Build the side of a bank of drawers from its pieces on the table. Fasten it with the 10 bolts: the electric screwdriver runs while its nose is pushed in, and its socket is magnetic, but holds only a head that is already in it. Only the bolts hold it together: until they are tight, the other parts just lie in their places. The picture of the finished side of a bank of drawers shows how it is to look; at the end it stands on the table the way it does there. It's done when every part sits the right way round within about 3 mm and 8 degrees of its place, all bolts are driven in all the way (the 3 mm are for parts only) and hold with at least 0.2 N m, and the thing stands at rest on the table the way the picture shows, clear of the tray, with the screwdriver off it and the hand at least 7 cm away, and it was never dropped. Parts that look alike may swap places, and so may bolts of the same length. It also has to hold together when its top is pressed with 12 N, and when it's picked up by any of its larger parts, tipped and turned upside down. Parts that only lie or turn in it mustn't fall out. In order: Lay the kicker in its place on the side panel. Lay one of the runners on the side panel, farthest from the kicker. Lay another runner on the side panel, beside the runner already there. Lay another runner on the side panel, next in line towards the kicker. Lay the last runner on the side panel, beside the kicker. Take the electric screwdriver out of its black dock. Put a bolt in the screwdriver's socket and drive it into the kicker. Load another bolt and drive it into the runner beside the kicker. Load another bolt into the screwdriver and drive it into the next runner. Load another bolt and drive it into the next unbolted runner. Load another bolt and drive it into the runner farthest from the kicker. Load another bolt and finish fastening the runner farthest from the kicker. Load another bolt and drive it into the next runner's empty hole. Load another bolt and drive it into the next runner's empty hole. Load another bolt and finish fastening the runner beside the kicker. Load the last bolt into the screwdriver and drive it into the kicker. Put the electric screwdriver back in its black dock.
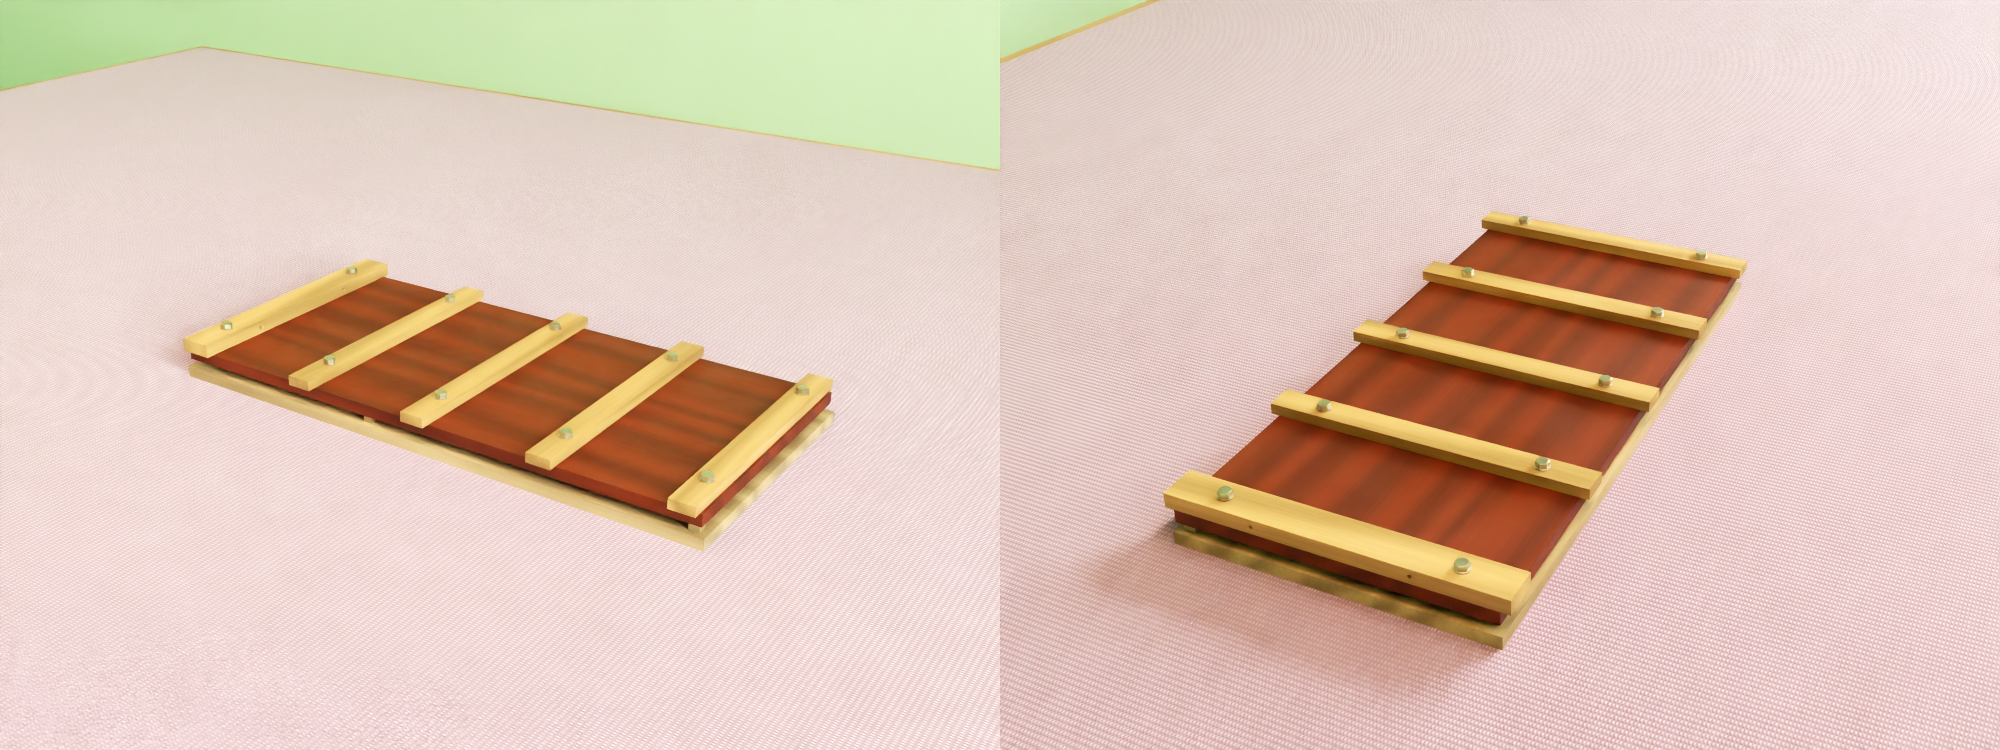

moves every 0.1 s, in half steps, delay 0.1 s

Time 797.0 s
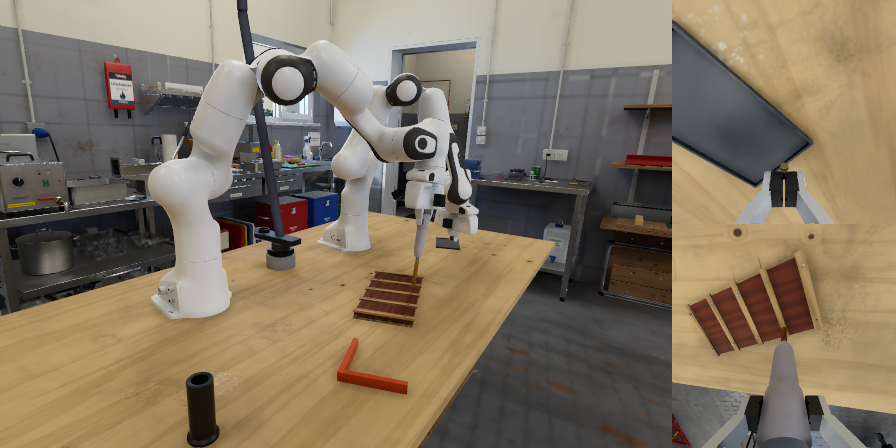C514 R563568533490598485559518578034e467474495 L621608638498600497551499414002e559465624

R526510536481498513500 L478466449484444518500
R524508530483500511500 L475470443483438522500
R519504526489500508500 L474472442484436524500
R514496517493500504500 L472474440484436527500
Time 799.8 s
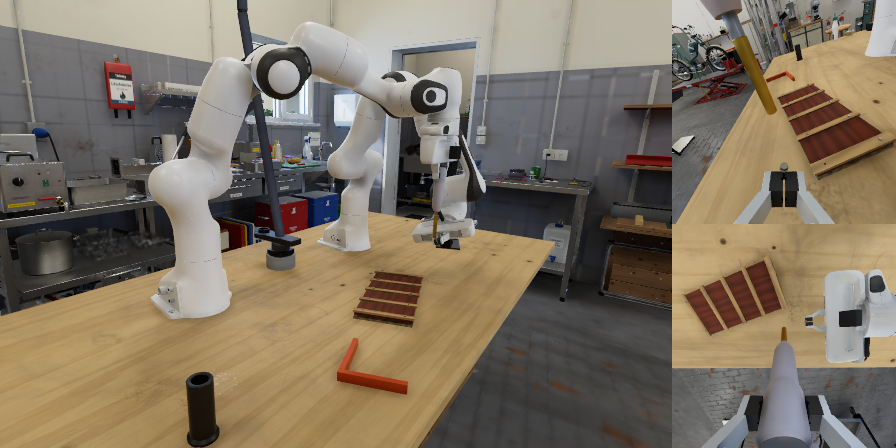C514 R574535538501600499560500580034e462470495 L580587549455524414417523550002e553466610

L479502459501492530500
L485500467501496521500
L489500477501498510500
L492502486
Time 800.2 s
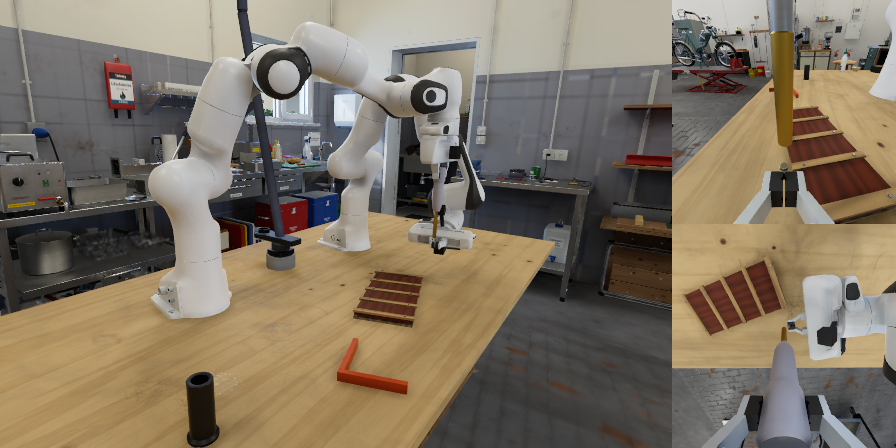C514 R574535538501600499560500580034e462470495 L575587540455514412411501546002e555469605

L496500496
L499500499
hold
hold
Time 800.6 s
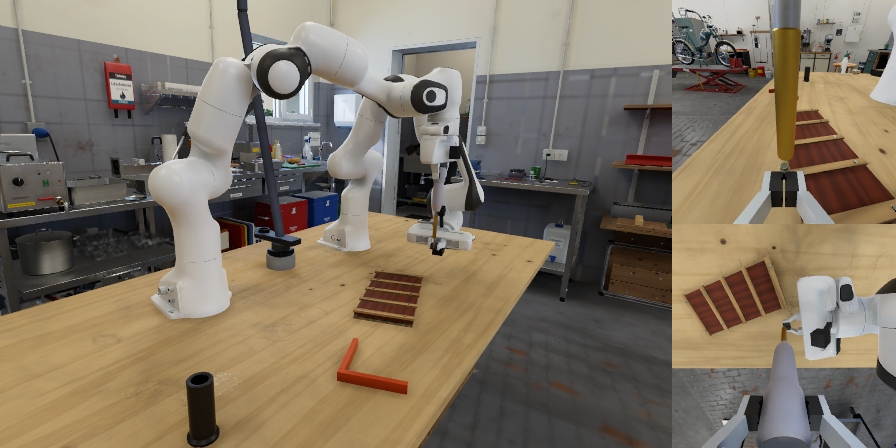C514 R574535538501600499560500580034e462470495 L574587538455514412411500545002e554469605

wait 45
R500500500
R500504500
R499508499
R500512497e504504490
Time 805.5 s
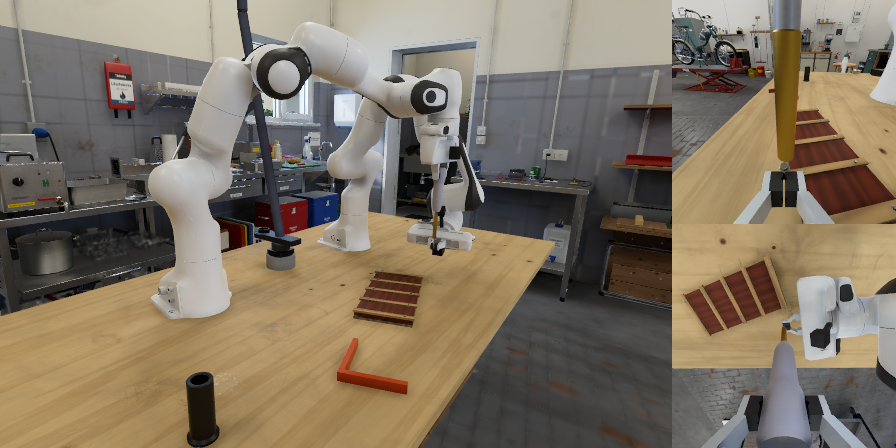C514 R574535538501600499560500580034e462470495 L574587538455514412411500545002e554469605

R500512497
R500512500
R501506501 L500498500
R501504501
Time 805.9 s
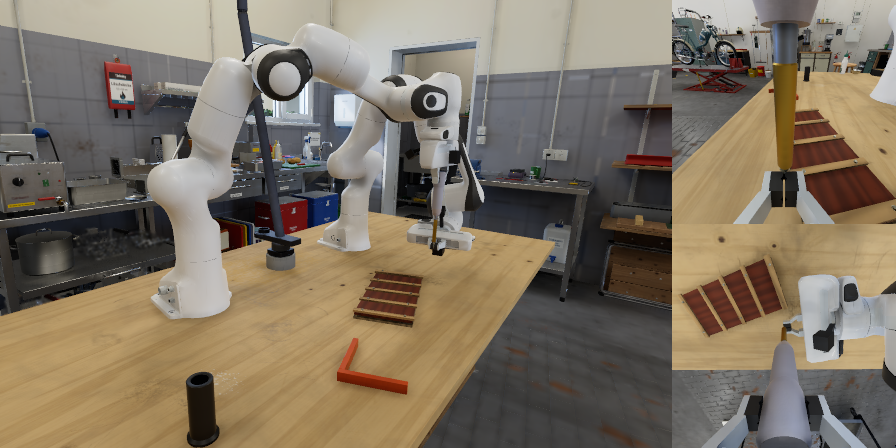C514 R574538538502600499560500580034e462470494 L574587538455514412411500545002e554469605

R500502500500484500500
R500504500500450500500 L500500500499500501500
R501502499500426500500
R500502500500418500500
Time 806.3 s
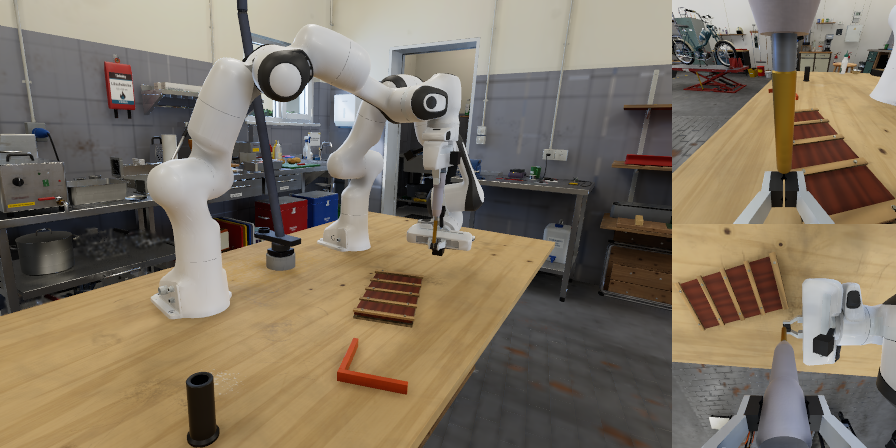C514 R574538538502600500546500589034e463471494 L574587538455514412411500545002e555469605

R500500500500418500500
R500500500500418500500
R500500500500418500500
R500500500500418500500
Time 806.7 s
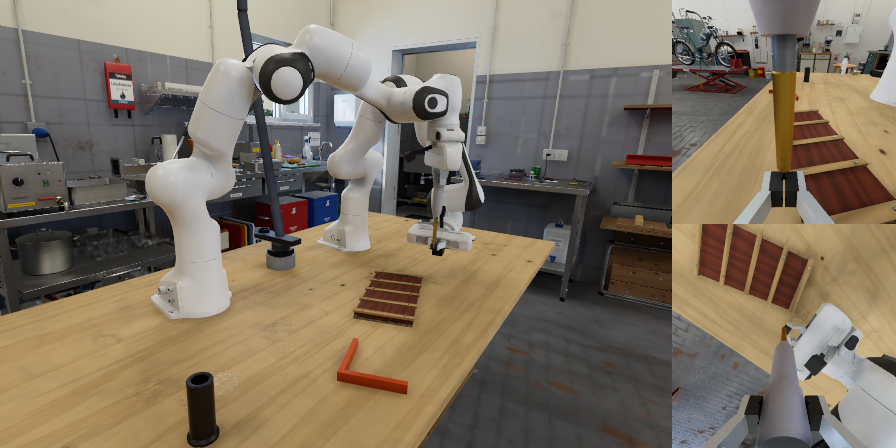C514 R574539538502600500485500599034e464471491 L574587538455514412411500545002e555470605

R500502500500450500500
R500502500500516500500
R500500500500566500500
R500498500500582500500
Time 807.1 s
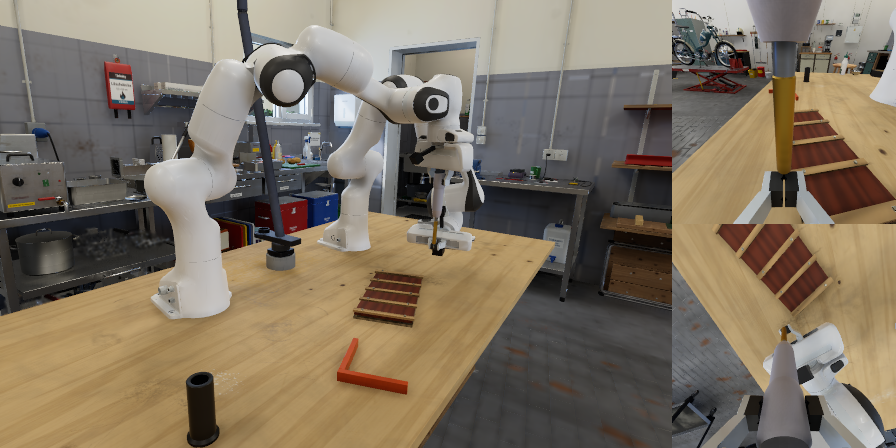C514 R574539538501600501457500590034e464472490 L574587538455514412411500545002e555470605

R500498500500582500500
R500498500500582500500
R500498500500582500500e499498507
R499498499500582500500
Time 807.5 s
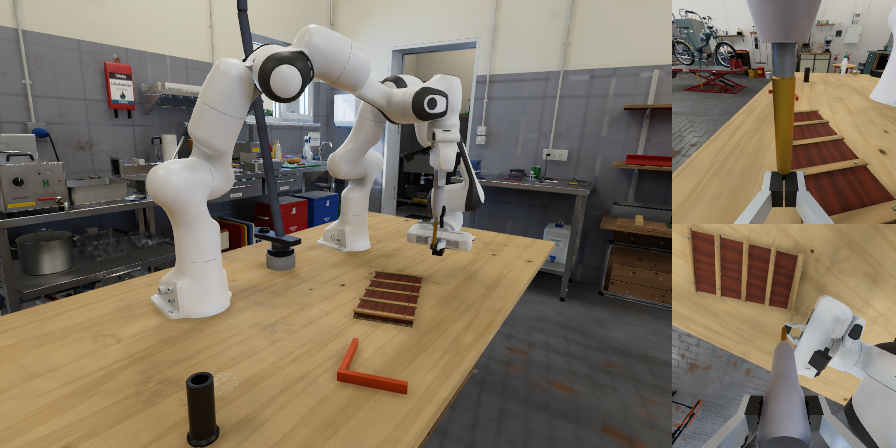C514 R574539538502600500518500598034e463471493 L574587538455514412411500545000e555470605

R499500499500566500500
R500500500500532500500
hold
R500500500
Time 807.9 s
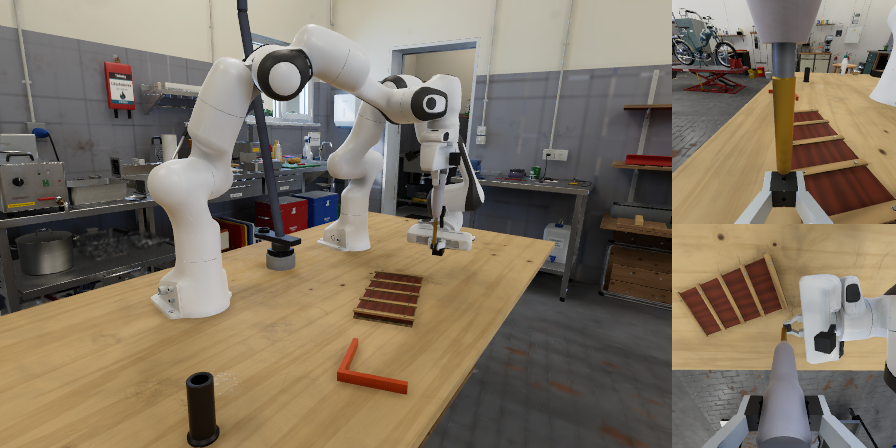C514 R574539538502600499560500580034e463470494 L574587538455514412411500545001e555469605

hold
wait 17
L500500500500500500514
L500500500500500500512
hold
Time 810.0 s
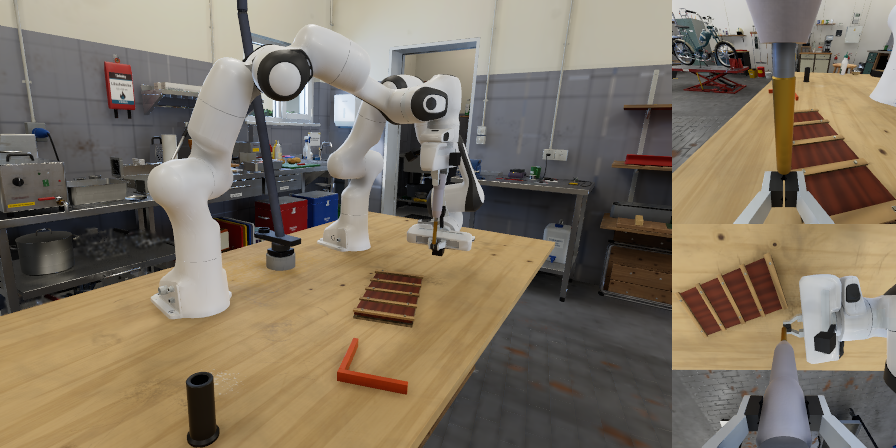C514 R574539538502600499559500581034e463470494 L574587538455514412411500545002e555470605

hold
R500498500500502500500
hold
hold
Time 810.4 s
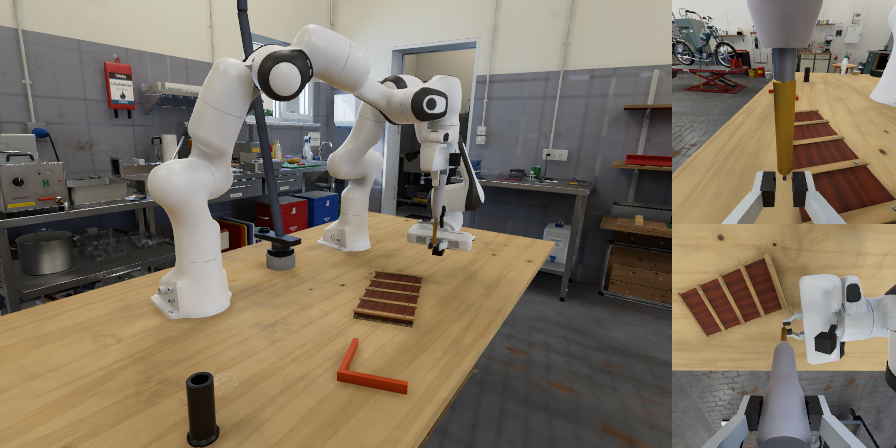C514 R574539538501600499560500580034e463470494 L574587538455514412411500545014e555469605

hold
hold
hold
hold
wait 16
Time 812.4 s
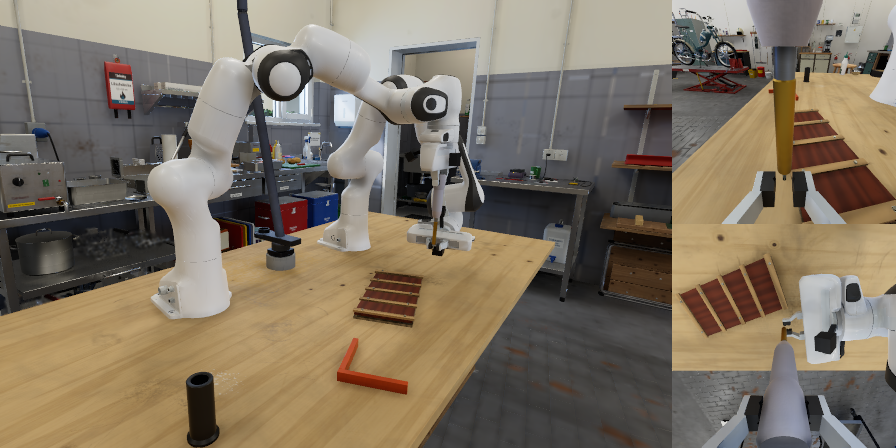C514 R574539538501600499560500580034e463470494 L574587538455514412411500545014e555470605

hold
hold
hold
hold
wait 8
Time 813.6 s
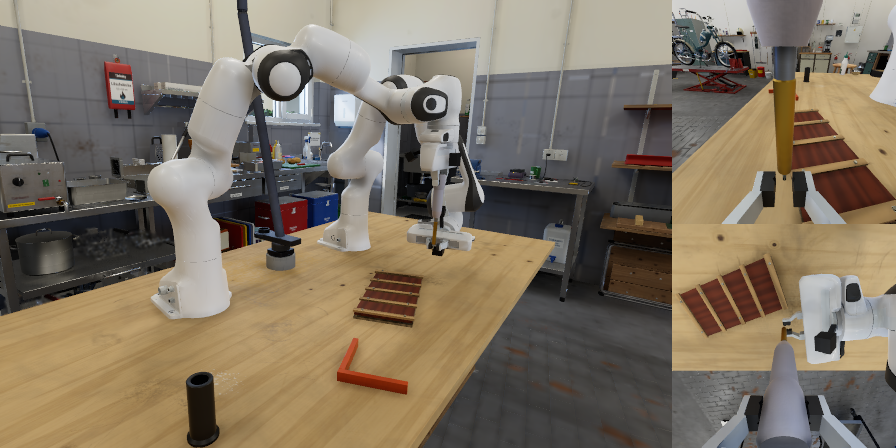C514 R574539538501600499560500580034e463470494 L574587538455514412411500545014e555470605

hold
hold
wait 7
L501498501
R500498497 L506496509
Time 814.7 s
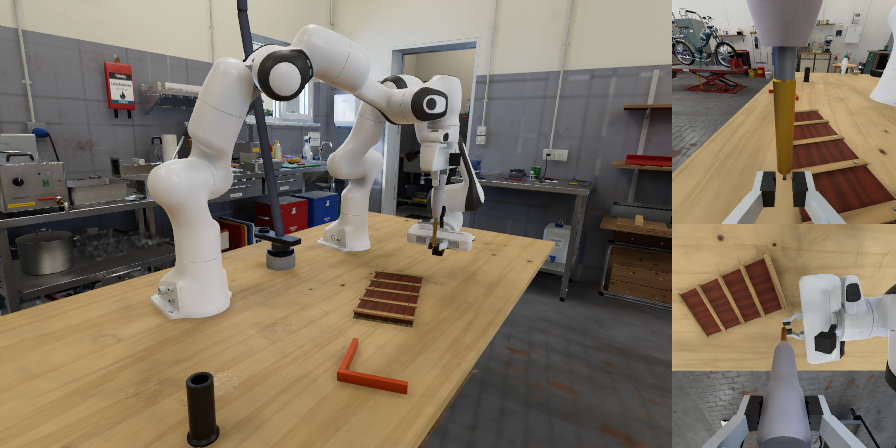C514 R574539538501600499560500580034e463470494 L574587538455514412411500545014e555470605

R496500496 L511494520
R489506500 L517492531
R479516510 L522488546
R467528521 L529482558
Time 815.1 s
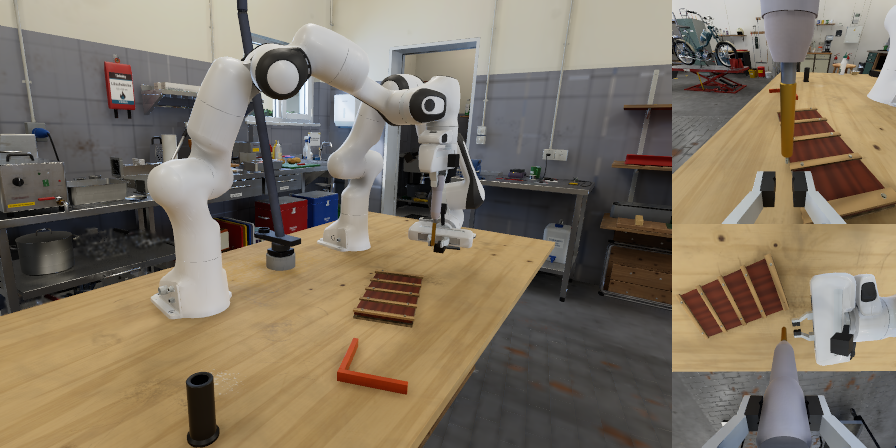C514 R572541538501600499560500580034e462470494 L577586543455514412411500545014e555469607

R463538528 L535478570
R464550529 L539476580
R471554525 L541474585
R483552514 L543476581
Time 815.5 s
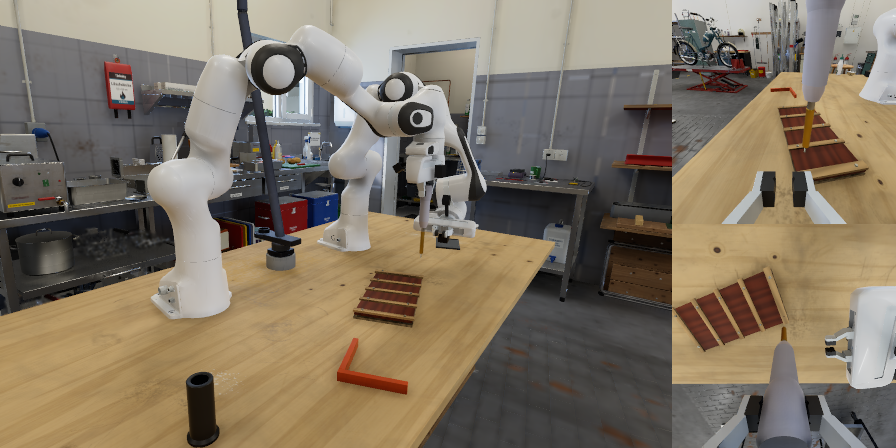C514 R565550543502600499560500580034e459468495 L584581559456514412411500545014e556466614

R493542504 L537480570
R500528500 L530484557
R501516501 L524488544
L515492530
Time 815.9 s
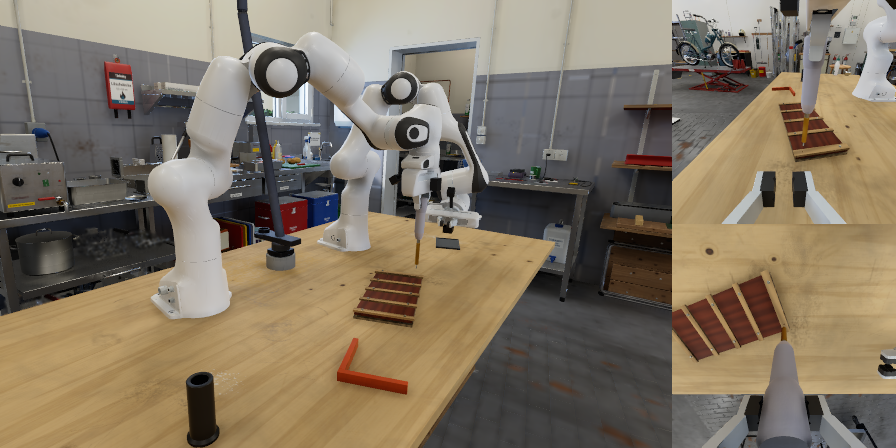C514 R564558545501600499560500580034e460469495 L591577573456514412411500545014e557464621

L507494516
L504498507
hold
hold
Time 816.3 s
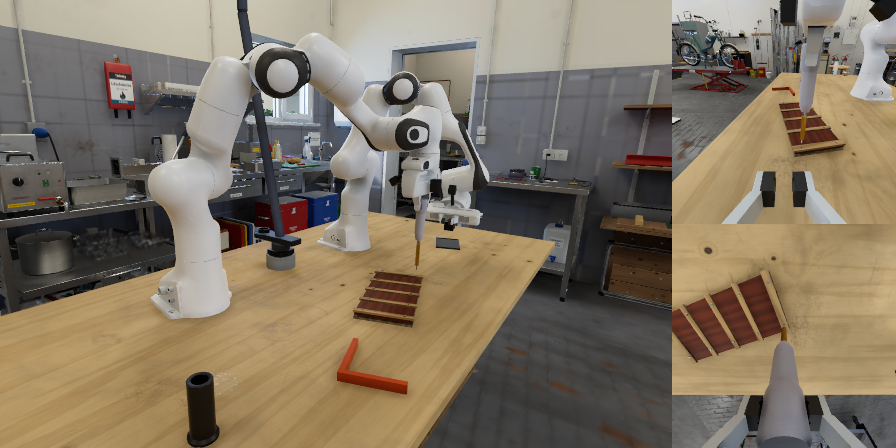C514 R564559545501600499560500580034e461469495 L593576576455514412411500545014e558464623

hold
hold
hold
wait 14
R500504500
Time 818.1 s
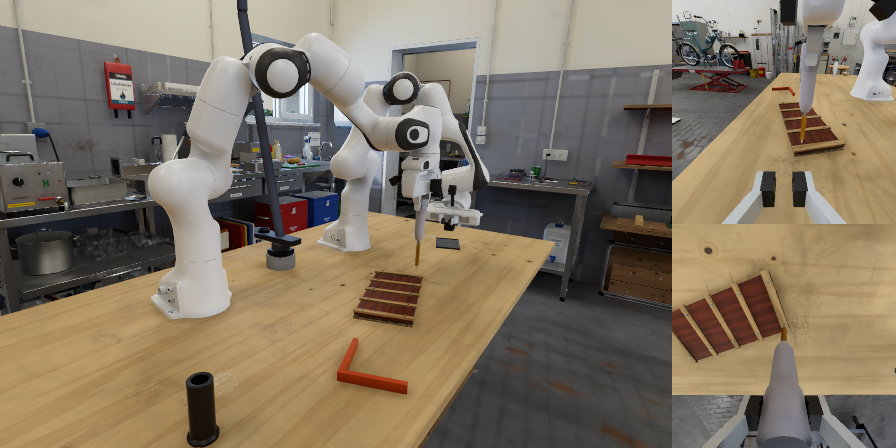C514 R564559545501600499560500580034e461469495 L593576576455514412411500545014e558465622

R500510500
R500518500
R500520500
R499518499
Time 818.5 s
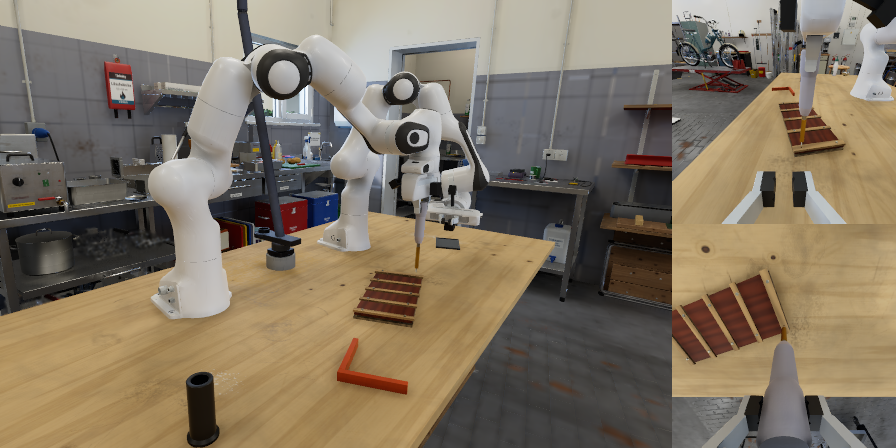C514 R564562545501600499560500580034e462470495 L593576576455514412411500545014e558465622

R499512499
R500510500
R500512500
R500510500
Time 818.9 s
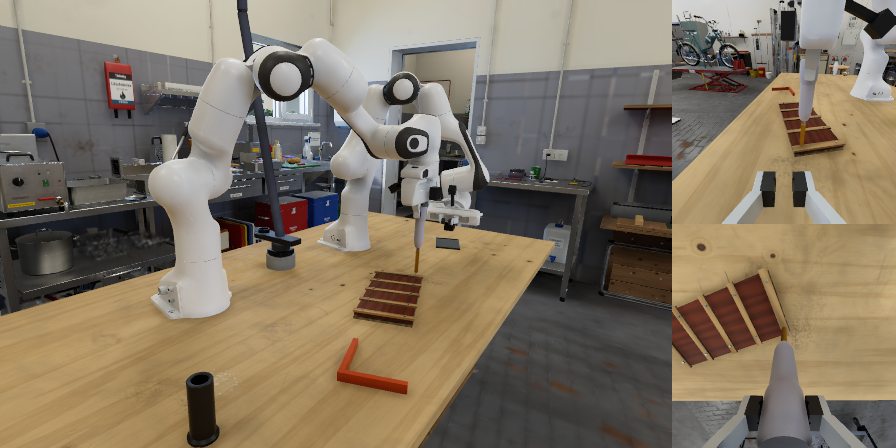C514 R564565545501600499560500580034e463471495 L593576576455514412411500545014e558465622

R500506500
R500506500
hold
hold
